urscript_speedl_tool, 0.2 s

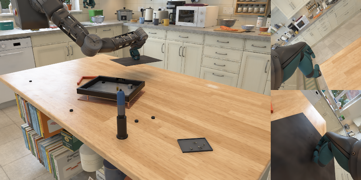R 4 406 1543, 21 96 16, -56 -1 83, 0, tips 18 37 106, 19 56 108, 6 45 63, -10 43 56. L -387 77 1994, 0 100 0, -74 0 -67, 16, tips 17 -25 107, 17 -68 107, 6 -43 74, -10 -41 66. Base. Camera 521, 0 38 92, 100 1 0

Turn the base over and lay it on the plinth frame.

speedl(in_tool([-0.021, -0.003, -0.067, 0.07, 0.00, -0.01]), a=5) # right
rq_move(255) # right
set_thumb([0.000, 0.000, 0.000]) # right
set_index([0.000, 0.000, 0.000]) # right
set_middle([0.000, 0.000, 0.000]) # right
set_ring([0.000, 0.000, 0.000]) # right
speedl(in_tool([0.000, 0.000, 0.000, 0.00, 0.00, 0.00]), a=5) # left
rq_move(213) # left
set_thumb([0.000, 0.000, 0.000]) # left
set_index([0.000, 0.000, 0.000]) # left
set_middle([0.000, 0.000, 0.000]) # left
set_ring([0.000, 0.000, 0.000]) # left
set_base([0.000, 0.000, 0.00])
